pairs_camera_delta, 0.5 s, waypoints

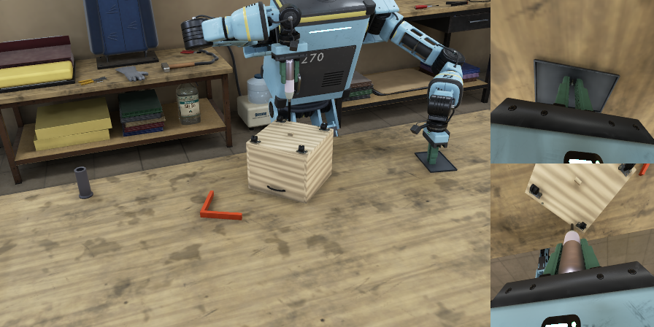R 149 -286 1648, 4 89 46, -95 18 -26, 32. L 672 -14 1756, 4 88 47, -4 -47 88, 12. Base. Camera 1622, -5 -88 -47

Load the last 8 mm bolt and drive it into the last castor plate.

R: position x=+1 y=+2 z=+1 rotation rx=+0.6 ry=+0.2 rz=-0.4 grip=-32 | L: position x=-3 y=-6 z=-3 rotation rx=+0.0 ry=+0.0 rz=+0.0 grip=+1 | base forward=+0 left=+0 turn_left=+0.0
